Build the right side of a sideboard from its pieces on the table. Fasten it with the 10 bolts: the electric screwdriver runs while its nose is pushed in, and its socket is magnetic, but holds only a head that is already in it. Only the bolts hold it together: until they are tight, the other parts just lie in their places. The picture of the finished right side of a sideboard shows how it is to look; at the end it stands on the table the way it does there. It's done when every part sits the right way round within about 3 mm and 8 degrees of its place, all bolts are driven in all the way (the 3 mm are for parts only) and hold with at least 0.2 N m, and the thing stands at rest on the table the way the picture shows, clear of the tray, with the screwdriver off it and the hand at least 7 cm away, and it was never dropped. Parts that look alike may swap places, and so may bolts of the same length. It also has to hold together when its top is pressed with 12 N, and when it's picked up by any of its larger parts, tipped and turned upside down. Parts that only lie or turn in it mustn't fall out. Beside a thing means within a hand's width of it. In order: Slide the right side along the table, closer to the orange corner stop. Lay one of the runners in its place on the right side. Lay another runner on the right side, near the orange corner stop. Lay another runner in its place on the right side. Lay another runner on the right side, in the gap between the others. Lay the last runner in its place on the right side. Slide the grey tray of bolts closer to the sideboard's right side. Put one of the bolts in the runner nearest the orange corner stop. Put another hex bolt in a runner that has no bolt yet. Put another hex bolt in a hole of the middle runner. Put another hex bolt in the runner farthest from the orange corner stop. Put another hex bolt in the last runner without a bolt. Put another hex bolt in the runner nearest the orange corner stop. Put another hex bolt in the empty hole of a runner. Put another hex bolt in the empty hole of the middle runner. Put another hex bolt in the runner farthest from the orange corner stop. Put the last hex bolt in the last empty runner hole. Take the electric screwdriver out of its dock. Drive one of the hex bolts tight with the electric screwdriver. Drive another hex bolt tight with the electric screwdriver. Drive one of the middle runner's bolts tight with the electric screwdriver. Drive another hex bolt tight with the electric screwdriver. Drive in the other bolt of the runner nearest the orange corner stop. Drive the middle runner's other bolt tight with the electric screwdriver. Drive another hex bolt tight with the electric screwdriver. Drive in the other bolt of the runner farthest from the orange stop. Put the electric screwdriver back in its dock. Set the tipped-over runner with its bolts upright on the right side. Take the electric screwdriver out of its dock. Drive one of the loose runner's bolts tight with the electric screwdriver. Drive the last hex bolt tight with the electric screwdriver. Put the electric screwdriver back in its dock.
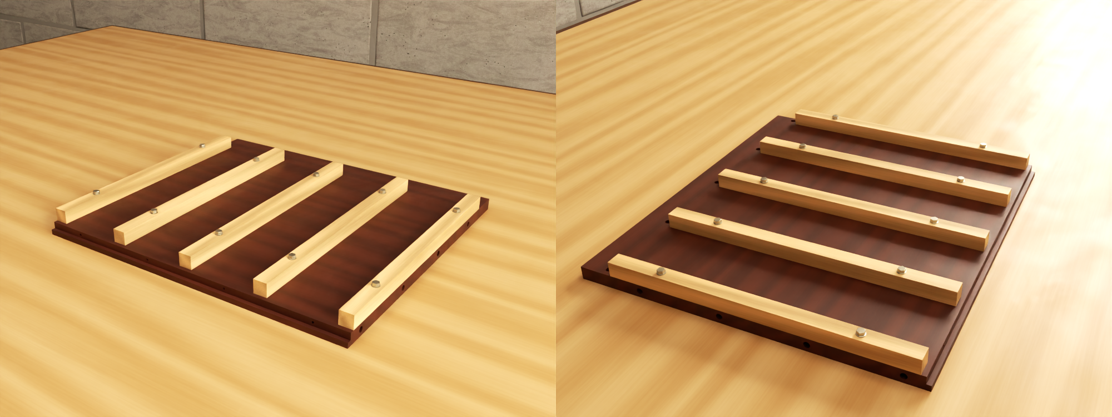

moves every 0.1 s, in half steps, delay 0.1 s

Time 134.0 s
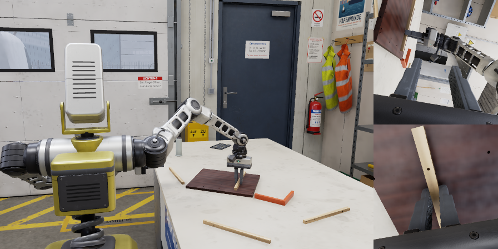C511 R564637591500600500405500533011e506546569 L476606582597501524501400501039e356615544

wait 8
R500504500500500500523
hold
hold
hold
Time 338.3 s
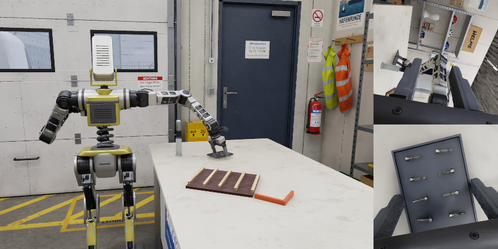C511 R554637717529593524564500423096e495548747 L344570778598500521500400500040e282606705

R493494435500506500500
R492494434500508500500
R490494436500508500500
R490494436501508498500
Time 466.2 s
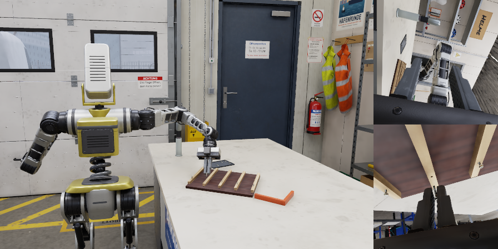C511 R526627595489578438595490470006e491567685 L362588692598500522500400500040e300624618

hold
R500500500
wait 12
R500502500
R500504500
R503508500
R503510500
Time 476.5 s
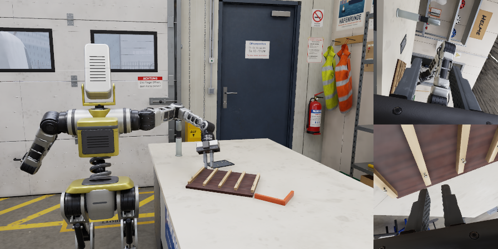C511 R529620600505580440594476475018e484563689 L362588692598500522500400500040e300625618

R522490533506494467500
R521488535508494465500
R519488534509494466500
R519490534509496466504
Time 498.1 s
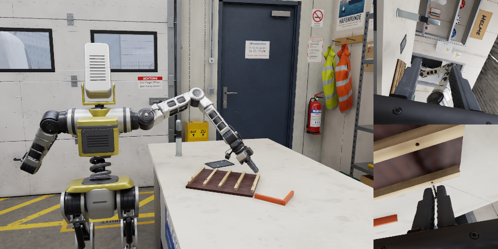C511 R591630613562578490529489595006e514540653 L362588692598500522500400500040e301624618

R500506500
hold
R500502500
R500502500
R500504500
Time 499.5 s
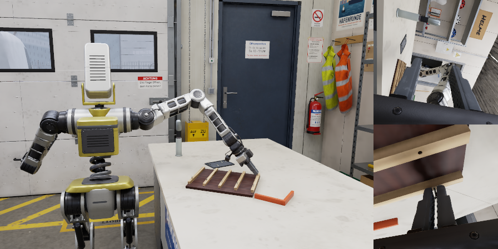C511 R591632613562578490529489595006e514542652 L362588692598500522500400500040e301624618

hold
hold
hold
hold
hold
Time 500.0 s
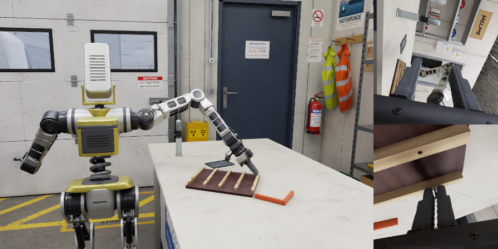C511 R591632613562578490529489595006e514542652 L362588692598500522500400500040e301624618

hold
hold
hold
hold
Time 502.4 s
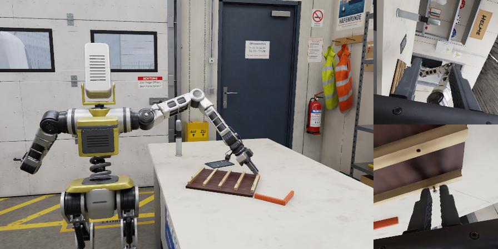C511 R591631613562578489530489595013e514541653 L362588692598500522500400500040e301624618

R499462502499496502500
R494458508495494503500
R488462511491490508505
R483470517487482510500
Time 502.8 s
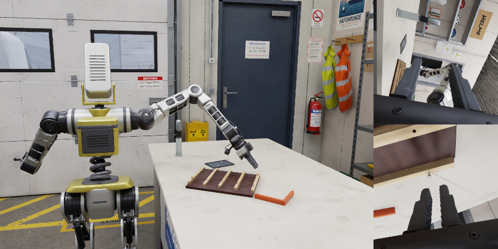C511 R590623615561578490526492596015e511536653 L362588692598500522500400500040e301624618

R480478522484478513500
R479484526480476515500
R476486527480474515500
R476488527480474515500
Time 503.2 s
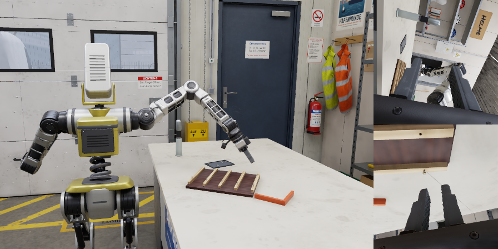C511 R585618620555583489509507599018e507531657 L362588692598500522500400500040e301624618

R476490527479474516504
R476492527479474516500
R476490527480474515500
R476492527482474516500
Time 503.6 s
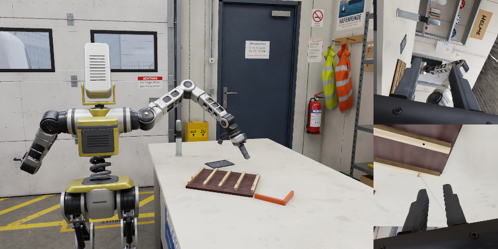C511 R580616626547587486488522597022e502530663 L362588692598500522500400500040e301624618

R476492527479474516500
R476494527479474516500
R477494525480474515500
R479494526480474515500
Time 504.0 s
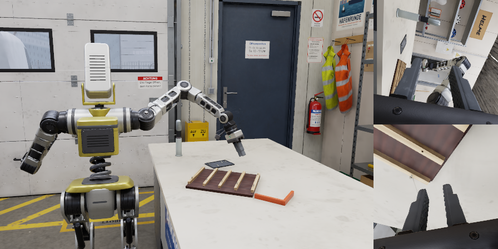C511 R574614631539590481465534587022e496531670 L362588692598500522500400500040e301624618

R477496525480474515503
R476498527482474516500
R477498525481474518500
R477498525479472516500
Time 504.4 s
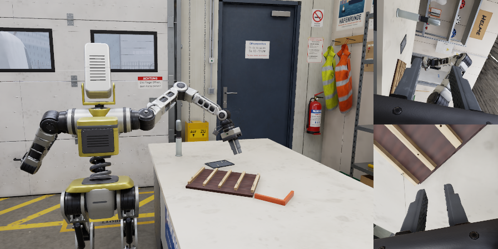C511 R569613637533591475444541572025e491533676 L362588692598500522500400500040e301624618

R477498525480474515500
R477502525480474515500
R478502524480474515500
R477504525480474515500
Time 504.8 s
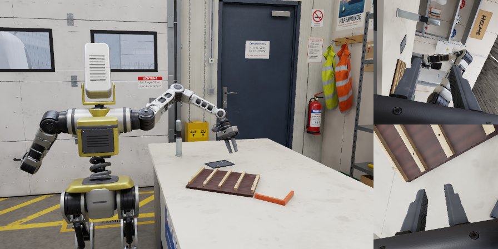C511 R564613643528590467426543552025e486536681 L362588692598500522500400500040e301624618

R477504525480474515504
R477506525479474516500
R477508525479474516500
R479508526480474515500
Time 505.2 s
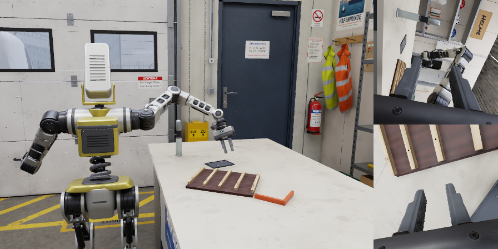C511 R559614648525587458413539529029e480539686 L362588692598500522500400500040e301624618

R480510525480474515500
R478510524480474515500
R477510525480474515500
R479510526480474515500e480510509
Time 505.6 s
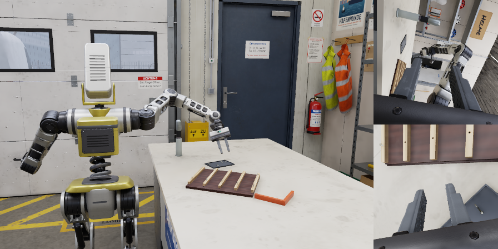C511 R554616654525583450405531504029e475543689 L362588692598500522500400500040e301624618

R480512525480474515503
R480512525479474516500
R479512526479474516500
R479514526482474516500
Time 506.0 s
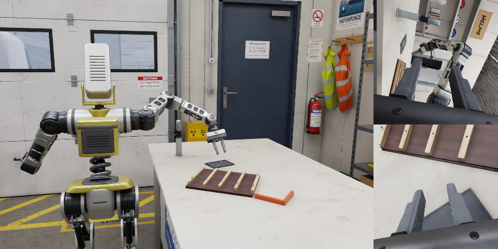C511 R549619660526577442404518481032e470546692 L362588692598500522500400500040e301624618

R481516526483474515500
R482522522483478512500
R486528517487482510500
R491532511491488508500
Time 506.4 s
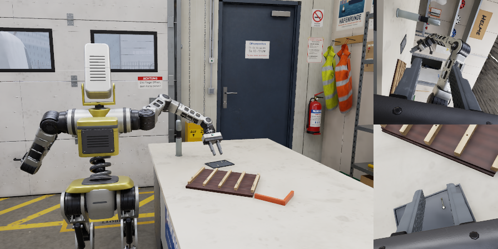C511 R545623665530572437408505462032e465551694 L362588692598500522500400500040e301624618

R494532508493494505500
R497526503
R500516500
R500506500
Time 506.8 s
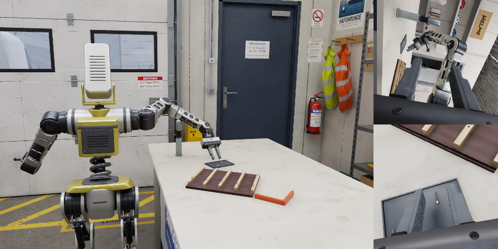C511 R544630666530570436409500458032e464556695 L362588692598500522500400500040e301624618

R500502500
hold
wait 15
R500504500500498500483
R502512501
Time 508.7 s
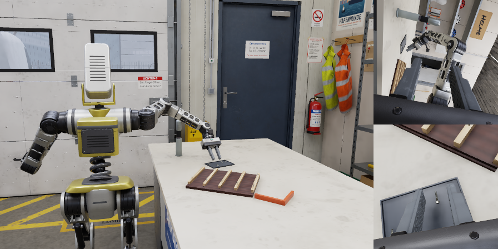C511 R544630666530570436409500458032e465557695 L362588692598500522500400500040e301624618

R503520503
R504526501
R503528500
R503526500
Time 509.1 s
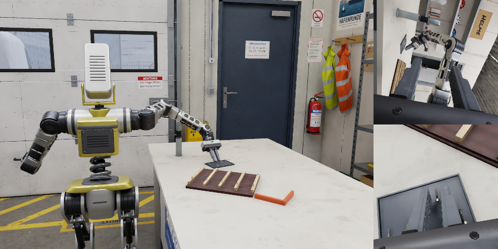C511 R545634667531570436410500457015e466560695 L362588692598500522500400500040e301624618

R502520501
R500512500
hold
R500504500
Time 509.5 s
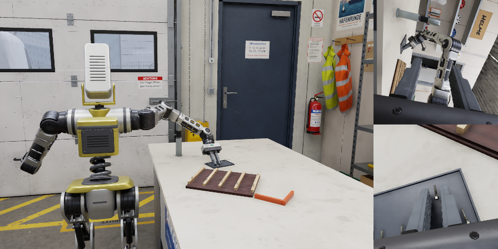C511 R545638667531570436410500457015e466563695 L362588692598500522500400500040e301624618

R500504500502500501485
hold
hold
R500504500500500500500
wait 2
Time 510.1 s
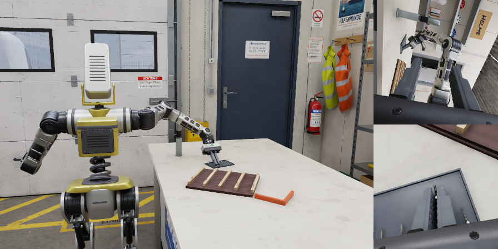C511 R545638667531570436410500457006e466563695 L362588692598500522500400500040e301624618

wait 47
R500500500
R500494500
R501484498e503482500
R501472498 Le501496498
R503470497504504498500
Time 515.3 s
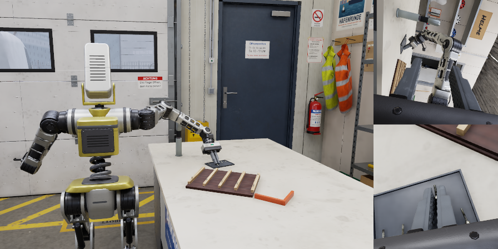C511 R545636667531571436410500457006e466561695 L362588692598500522500400500040e301623618

R503466493507510495500
R507466488510514490500e504468495
R509474482513518487500
R510478478517524485500
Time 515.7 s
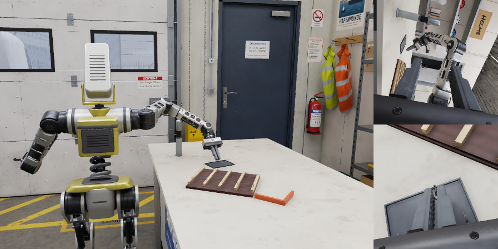C511 R546629665529573438407506463006e466555695 L362588692598500522500400500040e301624618

R510482478518526484500
R512484476518526484500
R513484477518524484500
R512484479520524485500
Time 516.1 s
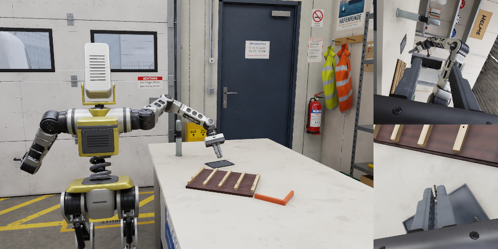C511 R549625660527577443404521483006e469551693 L362588692598500522500400500040e301624618

R510484478520526485500
R512486476518526484500
R513488477518526484500
R513486477520526485500
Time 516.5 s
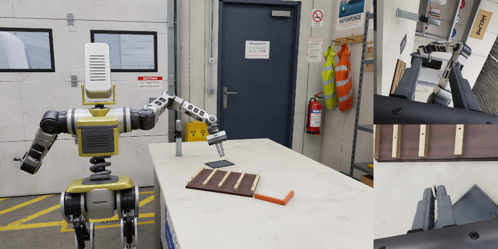C511 R551622655526582450406534506006e472546691 L362588692598500522500400500040e301624618

R513488477520526485500e517472485
R513490477518524484500
R513490477518524484500
R513490477518526484500
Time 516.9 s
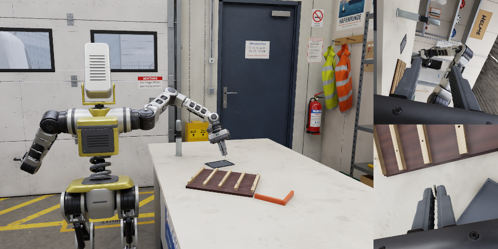C511 R554619651527586456413541527006e476541688 L362588692598500522500400500040e301624618

R512490479518526484500
R514492480518524484500
R513494477520526485500
R513496477520526485500
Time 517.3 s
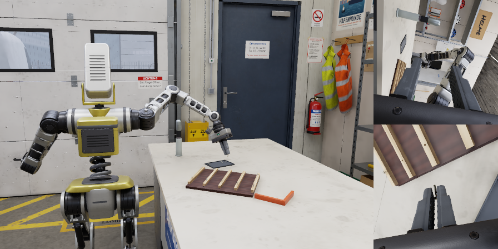C511 R557617646530588463426546549006e479537686 L362588692598500522500400500040e301624618

R515496479518524484500
R515498479518524484500
R515500479518526484500
R513500477520526485500
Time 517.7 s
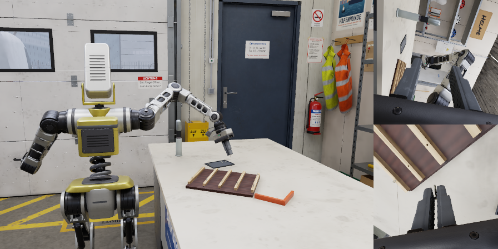C511 R560616640535589471446544571006e483534682 L362588692598500522500400500040e301624618

R513500477520526485500e521476471
R515502476518526484500
R515504476519524482500
R515502479519524482500
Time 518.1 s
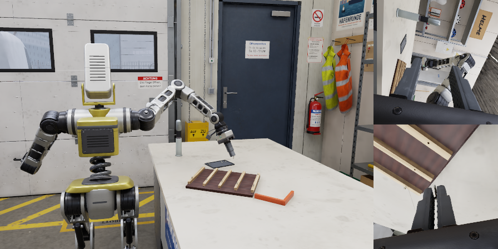C511 R563616635540589476467538587006e487529676 L362588692598500522500400500040e301624618

R515504479518526484500
R516504477518526484500
R516506474520524485500
R515508476520524485500
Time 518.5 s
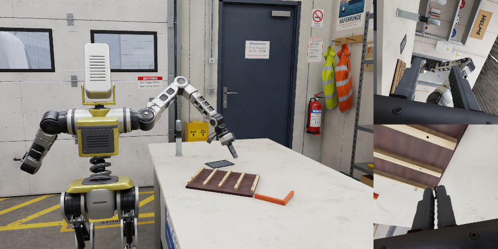C511 R567617630547586481490527596006e492525669 L362588692598500522500400500040e301624618

R513508477518526484500
R513508477518526484500
R515508476518526484500
R515510479518524484500
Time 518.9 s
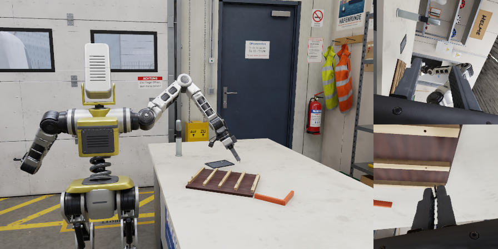C511 R570619624554583483511513599006e497522661 L362588692598500522500400500040e301624618

R512516482516520487500
R510522485513516490500
R507526488508510493500
R503526493504506495500
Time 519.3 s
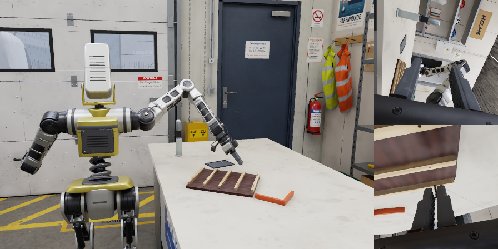C511 R572623620559579484527499596006e501530664 L362588692598500522500400500040e301624618

R501522498
R500514500
hold
hold
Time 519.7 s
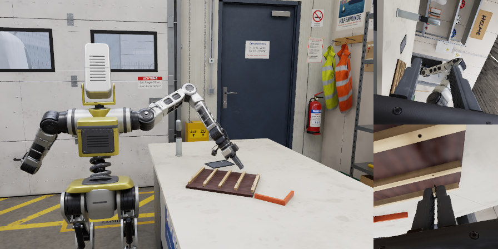C511 R573627619561578484530497595006e503535666 L362588692598500522500400500040e301624618

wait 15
R500502500
R500504500
R502508501
R502510501
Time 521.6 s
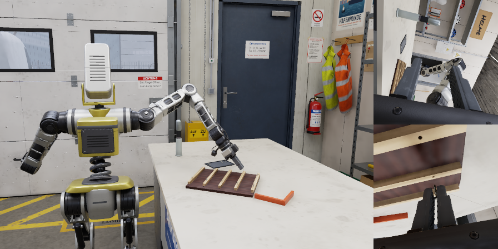C511 R573628619560578484530497595006e503535666 L362588692598500522500400500040e301624618

R500510500
R500510500
R500508500
R500506500
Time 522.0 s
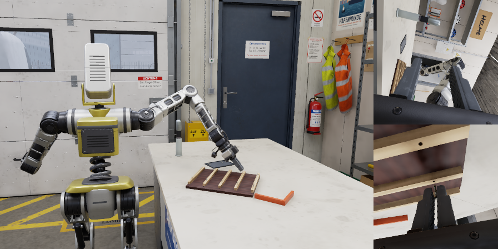C511 R573630619560578484530497595006e504537666 L362588692598500522500400500040e301624618

R500504500
R500504500
R500504500
hold
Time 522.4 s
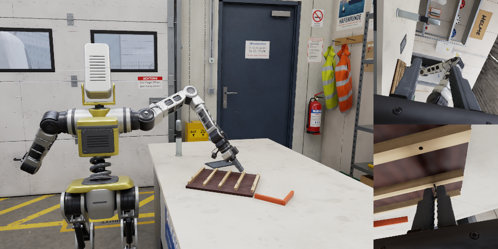C511 R573631619561578484530497595006e504538666 L362588692598500522500400500040e301624618

R500502500
R500504500
R500504500
hold
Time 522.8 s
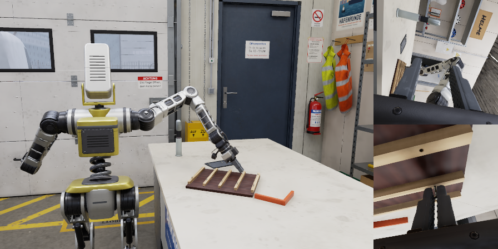C511 R573632619560578484530497595006e504539666 L362588692598500522500400500040e301624618

R500502500
hold
R500502500
hold
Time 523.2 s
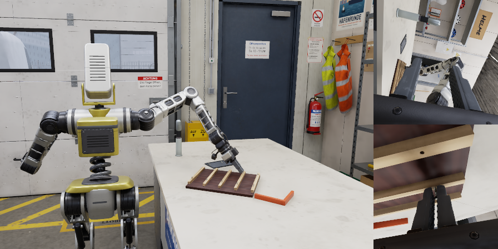C511 R573632619560578484530497595006e505539666 L362588692598500522500400500040e301624618

hold
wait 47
R500500500500500500515
R500500500500500500507
hold
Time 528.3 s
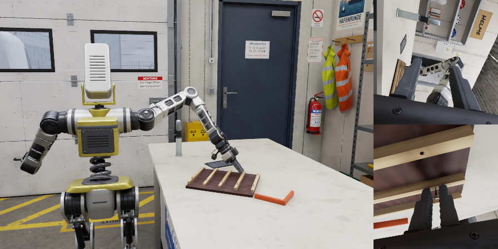C511 R573633619560578484530497595011e505539666 L362588692598500522500400500040e301624618

hold
hold
R500498500
R500492500
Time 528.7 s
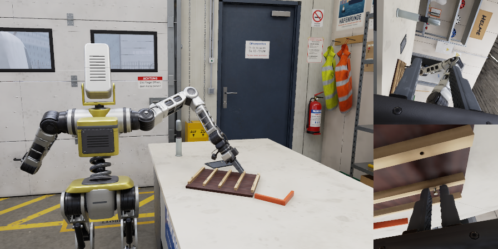C511 R573633619560578484530497595013e505539666 L362588692598500522500400500040e301624618

R499482502
R499470502
R499462504499498502500
R497460510496494505505
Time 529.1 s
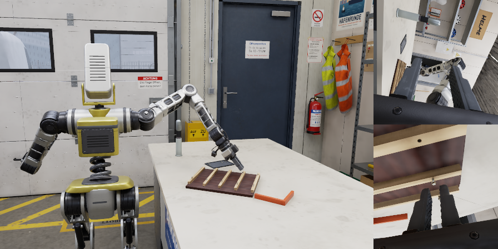C511 R573627619560578484530497595013e503536666 L362588692598500522500400500040e301624618

R495464516491488508500
R492470522487482513500
R490478525483478515500
R489484530482476516500e484464482
